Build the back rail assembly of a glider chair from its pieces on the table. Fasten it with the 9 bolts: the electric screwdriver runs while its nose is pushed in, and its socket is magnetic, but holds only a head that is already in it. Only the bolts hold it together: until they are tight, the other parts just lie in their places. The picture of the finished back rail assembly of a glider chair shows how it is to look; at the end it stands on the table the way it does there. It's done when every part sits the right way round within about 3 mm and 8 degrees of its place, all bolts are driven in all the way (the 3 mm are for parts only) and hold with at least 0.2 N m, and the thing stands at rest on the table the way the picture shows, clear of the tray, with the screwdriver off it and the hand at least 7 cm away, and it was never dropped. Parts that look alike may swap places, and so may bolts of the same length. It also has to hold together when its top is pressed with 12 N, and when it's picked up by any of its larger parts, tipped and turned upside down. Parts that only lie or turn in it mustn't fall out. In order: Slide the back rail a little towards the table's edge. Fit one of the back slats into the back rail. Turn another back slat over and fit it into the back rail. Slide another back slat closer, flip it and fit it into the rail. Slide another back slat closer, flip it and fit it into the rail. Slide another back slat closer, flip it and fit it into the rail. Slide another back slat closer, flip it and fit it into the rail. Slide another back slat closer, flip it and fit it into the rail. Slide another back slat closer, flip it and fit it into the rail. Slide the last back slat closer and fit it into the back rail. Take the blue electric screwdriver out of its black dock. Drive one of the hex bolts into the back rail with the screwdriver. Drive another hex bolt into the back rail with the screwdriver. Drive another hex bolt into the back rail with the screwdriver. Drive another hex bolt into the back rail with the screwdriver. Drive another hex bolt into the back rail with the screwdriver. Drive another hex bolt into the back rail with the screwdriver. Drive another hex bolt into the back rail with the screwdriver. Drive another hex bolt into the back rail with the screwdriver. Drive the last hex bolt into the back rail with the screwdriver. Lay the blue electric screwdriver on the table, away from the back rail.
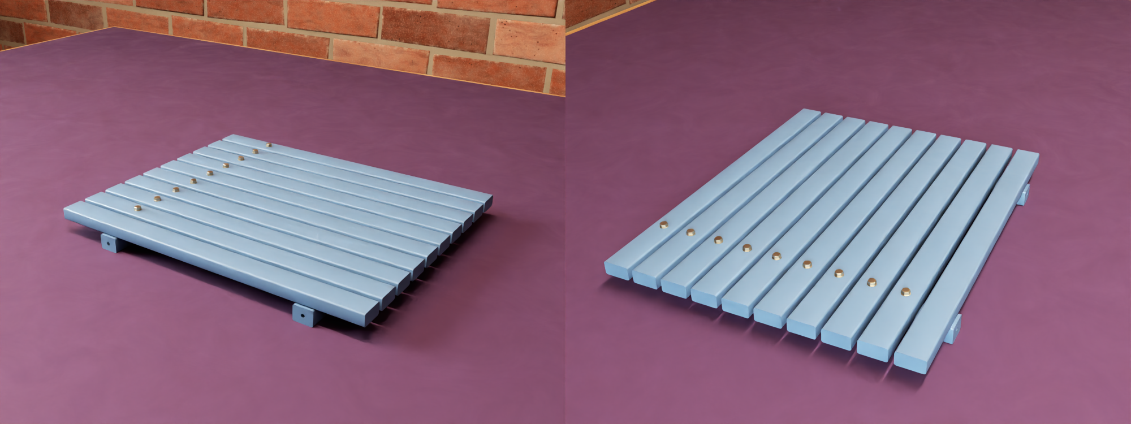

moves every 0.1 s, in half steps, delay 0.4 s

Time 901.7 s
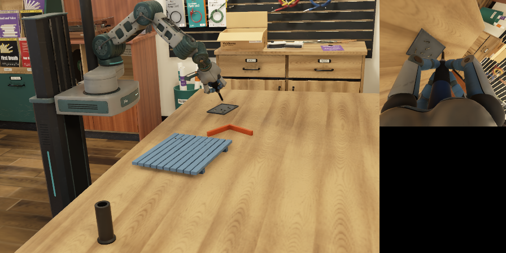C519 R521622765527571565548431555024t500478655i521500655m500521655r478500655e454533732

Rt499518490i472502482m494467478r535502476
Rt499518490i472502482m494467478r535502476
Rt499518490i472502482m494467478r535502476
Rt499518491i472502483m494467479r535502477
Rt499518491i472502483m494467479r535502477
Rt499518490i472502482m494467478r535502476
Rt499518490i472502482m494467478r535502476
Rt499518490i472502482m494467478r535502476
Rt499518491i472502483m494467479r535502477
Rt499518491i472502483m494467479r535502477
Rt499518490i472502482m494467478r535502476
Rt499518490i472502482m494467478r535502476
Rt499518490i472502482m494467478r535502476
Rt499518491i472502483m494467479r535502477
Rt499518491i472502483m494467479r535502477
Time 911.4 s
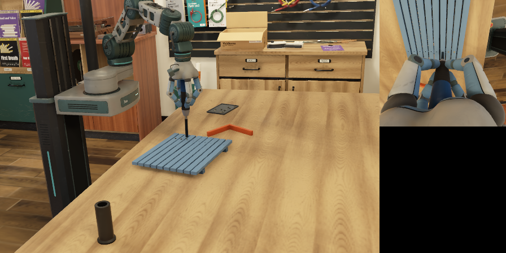C519 R488611661499600500468500595024t500478655i520500655m500521655r478500655e447526716

R500504500t499518491i471502481m495467478r535502476
R500504500t499518491i471502481m495467478r534502477
R498506501t499518491i471502481m495467478r534502477
R498506501t499518491i471502481m495467478r534502477
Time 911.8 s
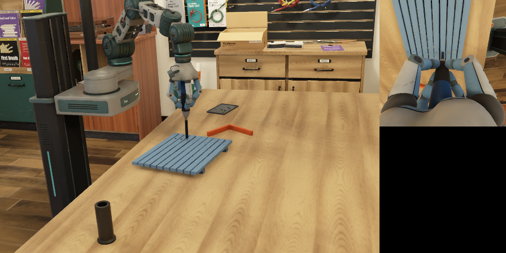C519 R488613661499600500468500595024t500478655i520500655m500521655r478500655e447526716

R500506500t499518491i471502481m495467478r534502477
R500506500t499518491i471502481m495467478r534502477
Rt499518491i471502481m495467478r534502477
R498506501t499518491i471502481m495467478r534502477
Rt499518491i471502481m495467478r534502477
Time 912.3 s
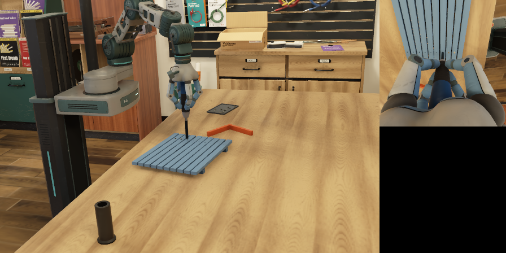C519 R488613661499600499468500595024t500478655i520500655m500521655r478500655e447526716

R500508500t499518491i471502481m495467478r534502477
Rt499518491i471502481m495467478r534502477
Rt499518491i471502481m495467478r534502478
Rt499518491i471502481m495467478r534502478
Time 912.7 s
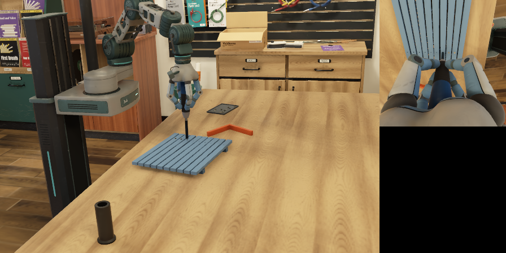C519 R488613661499600499468500595024t500478655i520500655m500521655r478500655e447526716

Rt499518490i471502481m495467478r534502477
Rt499518491i471502481m495467478r534502477
R498508501t499518490i471502481m495467478r534502477
Rt499518491i471502481m495467478r534502478
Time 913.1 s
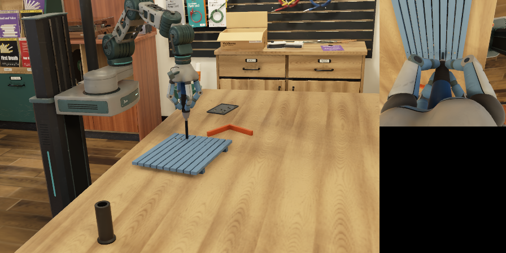C519 R488614661499600499468500595024t500478655i520500655m500521655r478500655e447526716

Rt499518491i471502481m495467478r533502478
Rt499518491i471502481m495467478r533502478
Rt499518491i471502481m495467478r534502478
Rt499518491i471502481m495467478r534502477
